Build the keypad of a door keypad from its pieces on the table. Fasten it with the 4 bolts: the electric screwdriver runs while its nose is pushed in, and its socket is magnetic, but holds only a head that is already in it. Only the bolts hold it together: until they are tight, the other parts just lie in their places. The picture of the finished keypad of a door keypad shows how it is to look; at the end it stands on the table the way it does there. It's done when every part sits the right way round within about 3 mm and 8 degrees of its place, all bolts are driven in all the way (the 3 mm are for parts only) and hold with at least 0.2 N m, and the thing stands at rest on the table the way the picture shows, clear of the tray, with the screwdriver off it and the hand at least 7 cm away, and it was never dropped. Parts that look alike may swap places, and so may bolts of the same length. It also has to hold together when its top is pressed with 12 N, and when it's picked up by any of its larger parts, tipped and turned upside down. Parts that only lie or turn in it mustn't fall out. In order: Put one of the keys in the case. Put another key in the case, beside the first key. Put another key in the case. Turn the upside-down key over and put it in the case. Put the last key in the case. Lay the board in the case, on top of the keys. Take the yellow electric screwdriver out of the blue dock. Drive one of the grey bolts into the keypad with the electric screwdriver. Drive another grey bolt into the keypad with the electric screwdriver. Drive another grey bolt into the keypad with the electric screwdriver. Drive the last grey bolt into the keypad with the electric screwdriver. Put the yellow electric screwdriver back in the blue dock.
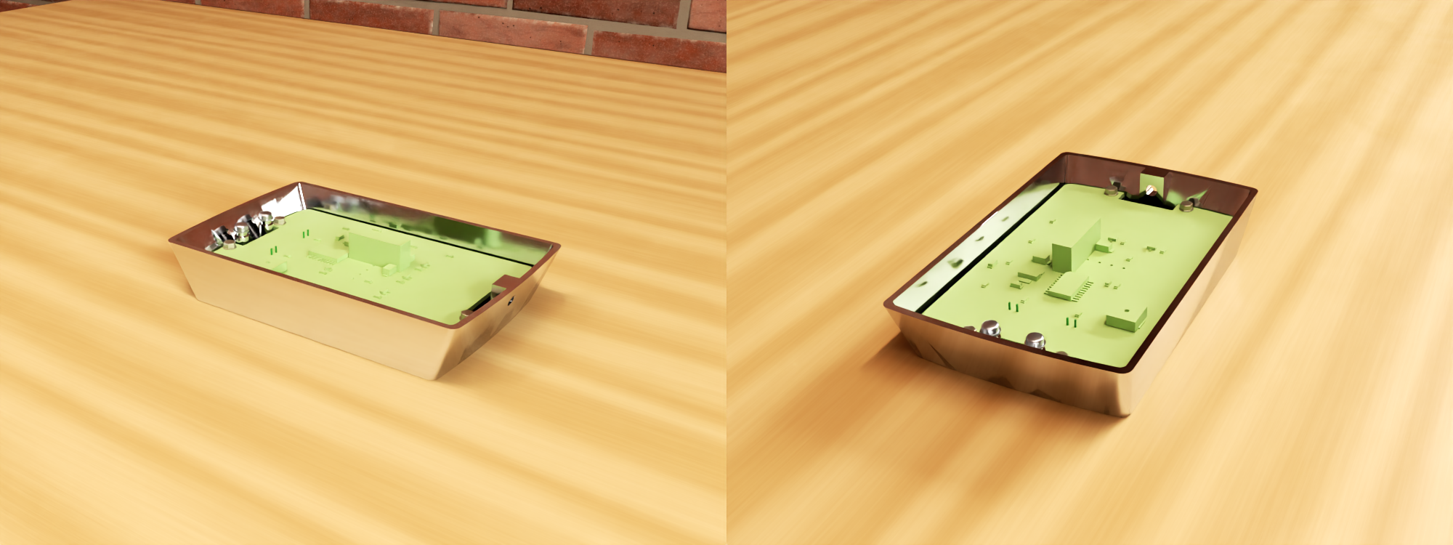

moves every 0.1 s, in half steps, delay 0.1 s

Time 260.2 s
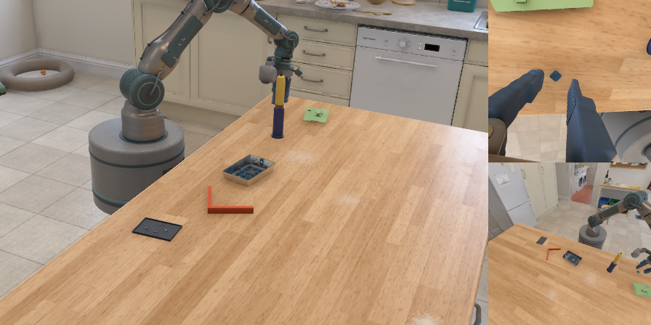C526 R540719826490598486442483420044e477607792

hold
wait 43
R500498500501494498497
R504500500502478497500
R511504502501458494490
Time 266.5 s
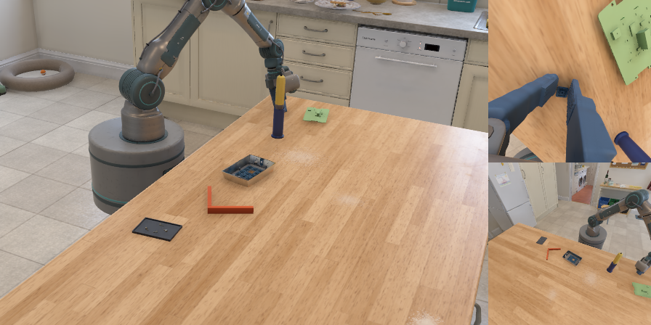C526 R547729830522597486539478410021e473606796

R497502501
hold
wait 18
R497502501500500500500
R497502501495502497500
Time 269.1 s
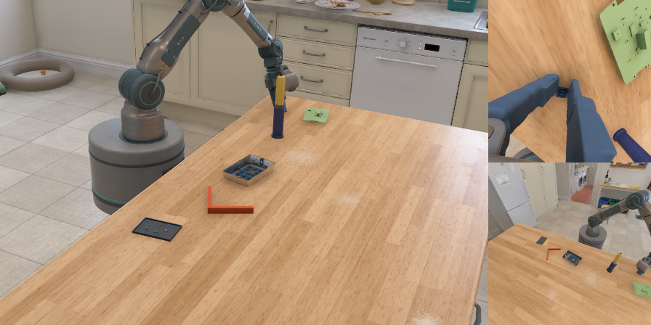C526 R547729831523596482538474411018e473607798

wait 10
R499500497
R499496497
R498490499
R498482499
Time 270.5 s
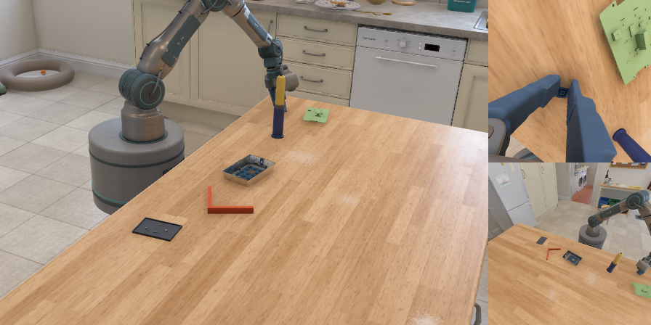C526 R547729830523595481538473411017e473608798

R497476501
R498472499
R495466497
R486454492500502500500
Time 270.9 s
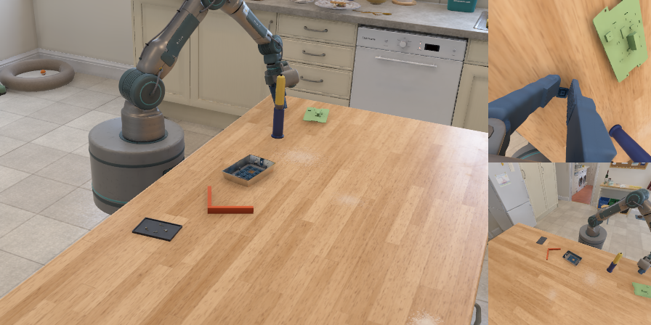C526 R547725830524595481538473411017e472606797

R468454480500506500500
R443466462502510501500
R424484448502514501500
R413492439502516501500
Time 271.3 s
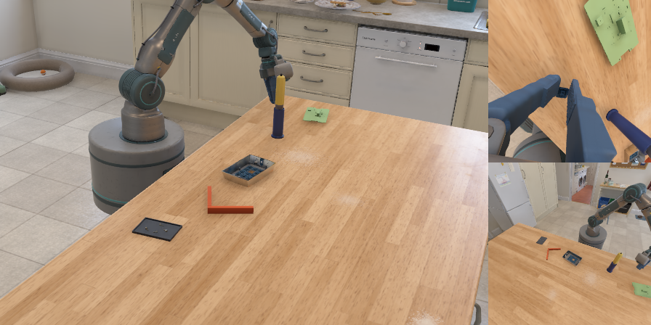C526 R539718825522596481534474409017e466599792

R410496430502518501500
R414496423501520503500
R420496417501520503500
R424498415501520503500
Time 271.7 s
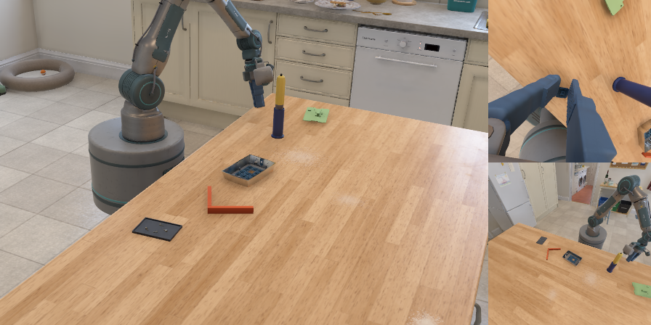C526 R522717810520596480521476405017e455591783

R427498410501522503500
R433496404499522502500
R439494398499524502500
R447496396499524502500
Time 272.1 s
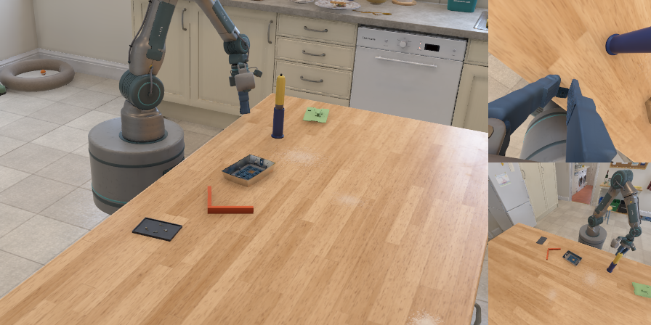C526 R508717791516596478507477403017e445585773

R461498396499524502500
R478498392499524502500
R492496389499526502500
R498496386496526502500
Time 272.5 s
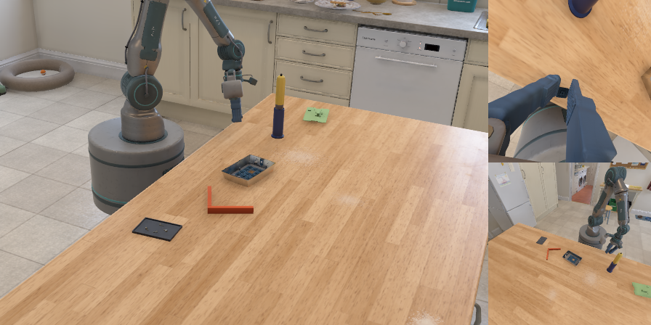C526 R501717769511597477490478403017e438582763

R500496387496524502500
R500498387496522500500
R498498386496522500500
R494496385496520500500
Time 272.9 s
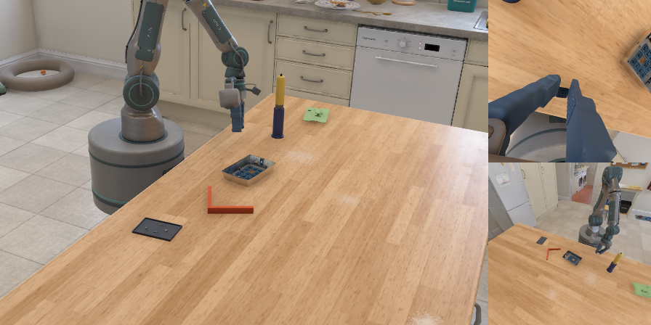C526 R502717746506597475474477406017e438581757

R491496386496520500500
R492496384496522500500
R504498384496522500500
R517496386494520499500
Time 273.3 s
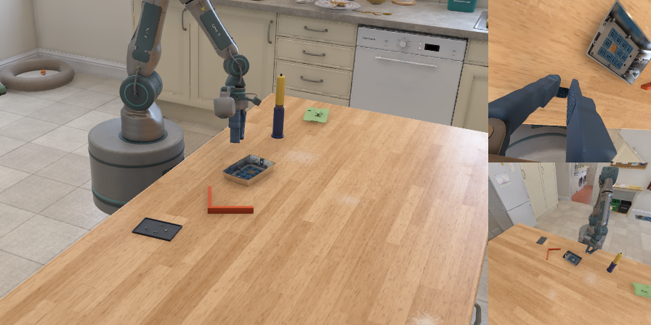C526 R500717722501596473460476411017e439582752

R531496390493520500500
R544496395494518501500
R551500407496516500500
R548506419496514500500
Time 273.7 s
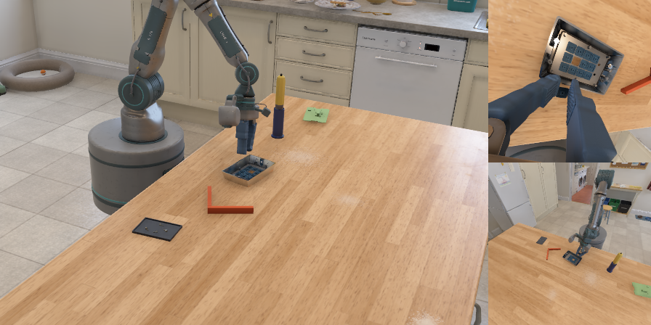C526 R508717701497596472449474418017e448584744

R537508441496510500500
R522510464496506500500
R512506484
hold
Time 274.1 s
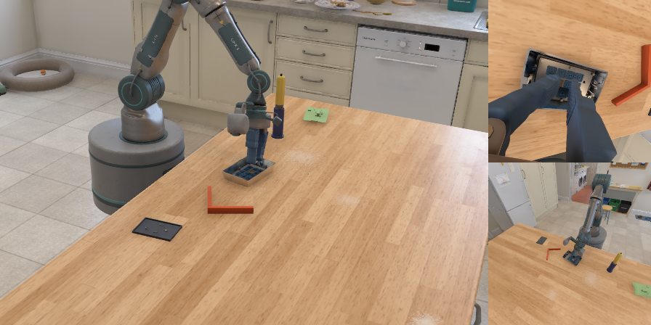C526 R514719690495595470443473422017e457589737

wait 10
R497498501
hold
hold
hold
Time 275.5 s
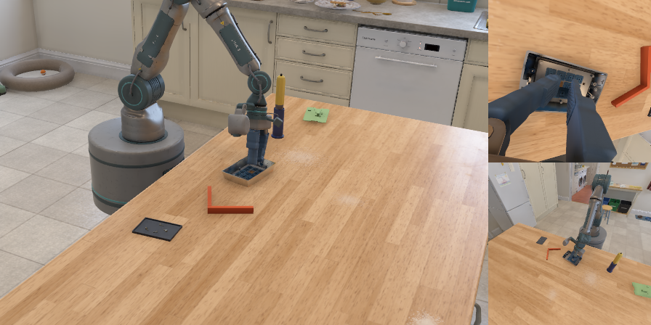C526 R514719690496595470443473422017e457589737

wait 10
R500500500
R500508500501500498500
R498518499503500495500
R497528498506500494500
R498530499508500495500
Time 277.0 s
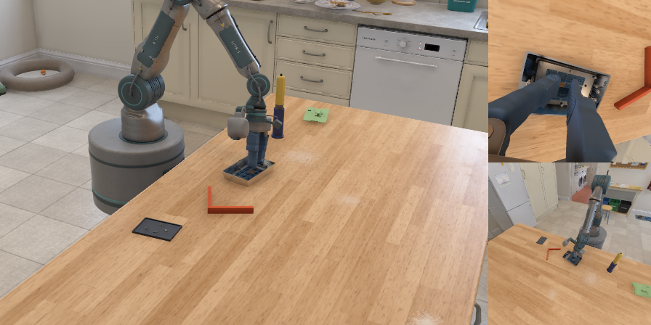C526 R515722690498596471443475422017e458590736

R500522500505500496500
R499510502
hold
hold
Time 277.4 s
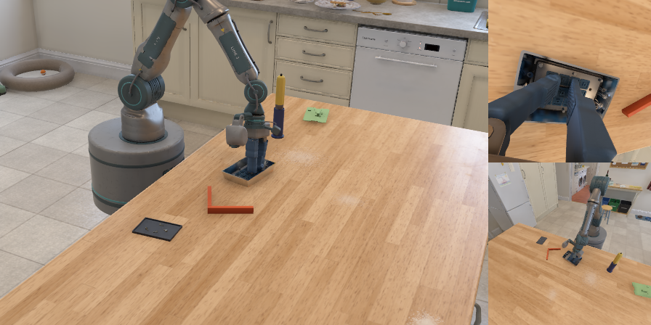C526 R515727690499597474442478421017e460591734

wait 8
R499498502500498500504
hold
R500498500500500500500
R500496500
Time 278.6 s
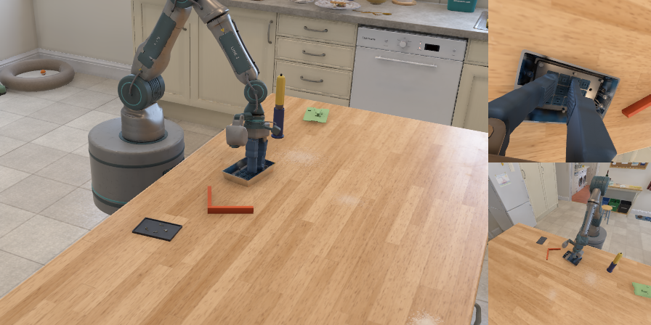C526 R515727690500597474443478421022e460591734

R499494502
R499490502
R497484501
R497476498
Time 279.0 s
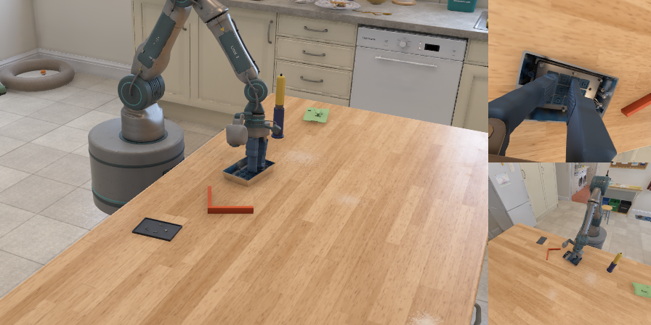C526 R515726690499597474443478421022e460591734

R498470496500500500506
R497468498
R494470499500500500514
R494474499
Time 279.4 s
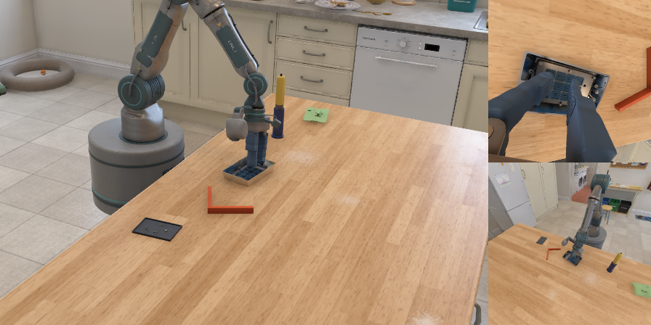C526 R514720689499597474443478421036e457589735

R497482498
hold
hold
hold
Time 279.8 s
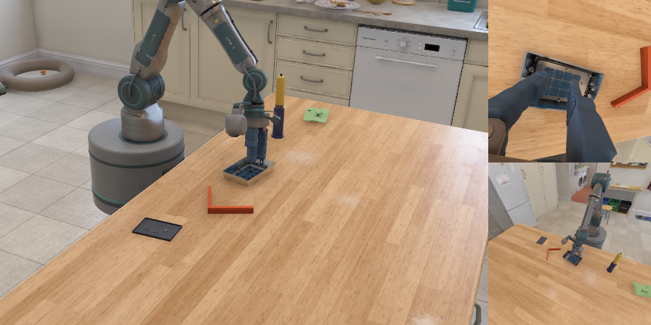C526 R514717689500597474443478421035e454588736

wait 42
R499496502500500500493
R500500507507508500500
R500506514517518496480
R501514522526530495500
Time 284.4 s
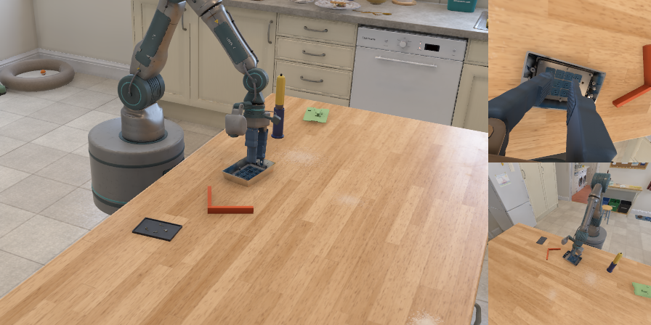C526 R514718690499597477440481422019e454588736

R499518528535536493500
R500524523531532496500
R499528513519520496500
R499526509508508498500
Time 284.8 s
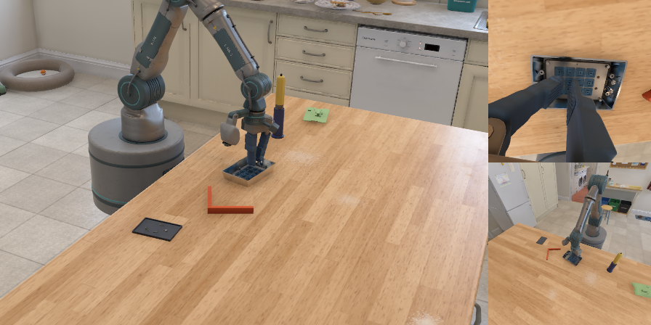C526 R514722694499600498424498436012e457590731

R499518506
R501512503
R500508500
R500504500
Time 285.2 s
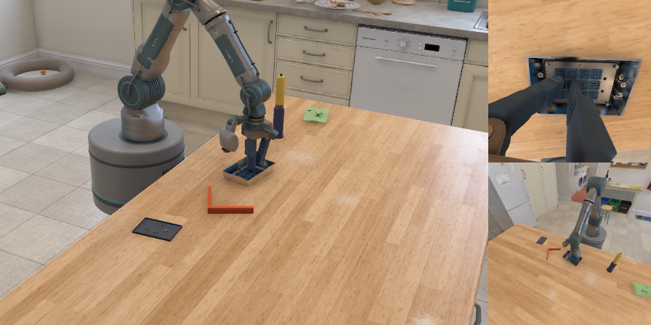C526 R514726695500600500422500437012e459592729

R499502502
hold
R500500500
R500500500
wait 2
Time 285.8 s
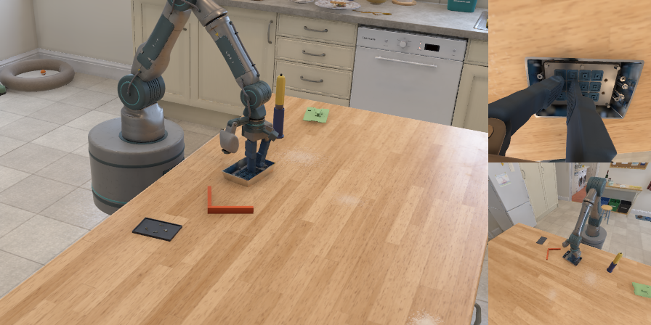C526 R515727695500600500422500437012e460592728

R500500500
R499500502
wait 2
R499500502
R499494502
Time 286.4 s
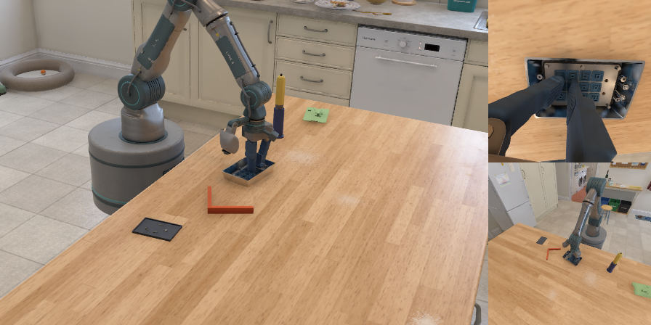C526 R515728695500600500422500437012e460592728

R499490502
R498480499
R497472498500500500514
R493470496496500507500
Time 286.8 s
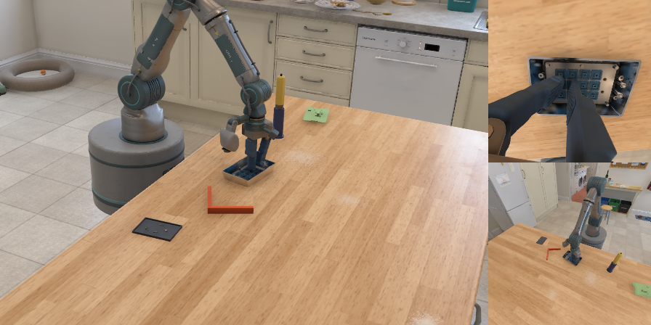C526 R515725695500600500423500437012e459592729

R486474492490500513528
R484478488487500518500
R484478488486500519500
R489482491489500514500
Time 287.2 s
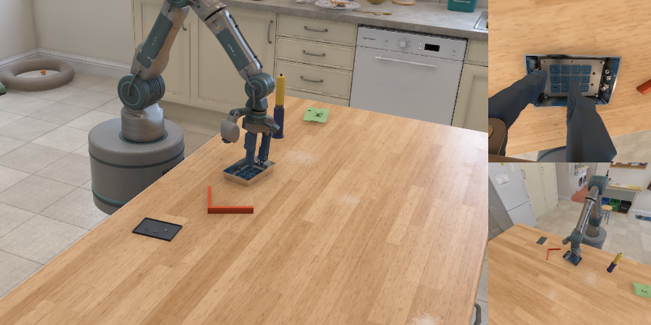C526 R512720692491599493423488437040e458591731

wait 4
R497498501
hold
hold
R499498502
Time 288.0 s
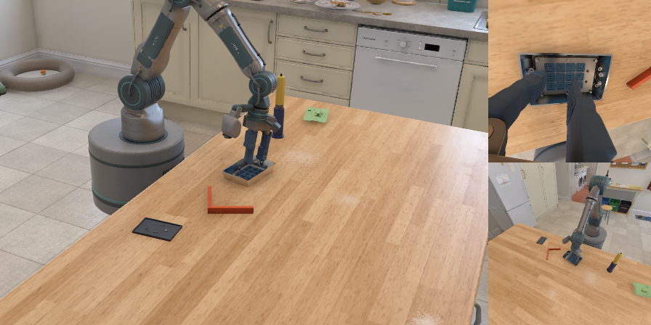C526 R511719692486598489424483438040e459591732

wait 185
R499494502
R502486504
R514480511500498500500
R533476523501494498500
R552480537501492498500
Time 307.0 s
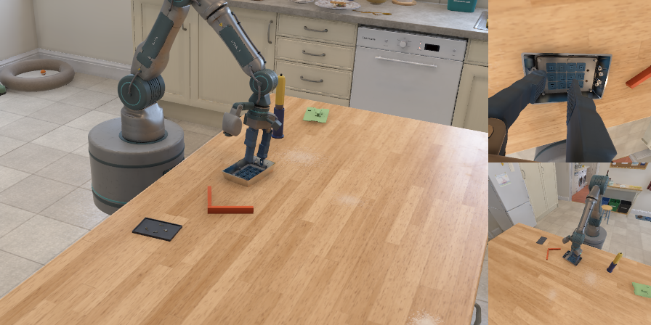C526 R512717693486599489424483437040e458590733

R567488551503490499500
R578496560504488500500
R581498567506486499500
R578496572505486496506
